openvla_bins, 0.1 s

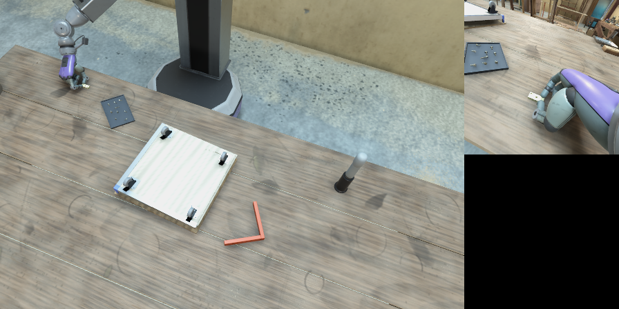R -620 -284 1449, 34 61 72, -33 79 -52, 0, tips 18 36 104, 19 58 104, 7 33 76, -8 29 69, -17 31 60. Base. Camera 1107, 5 -53 -85

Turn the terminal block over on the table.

127 128 127 133 119 134 1 128 128 128 128 128 128 128 128 128 128 128 128 128 128 128 128 128 128
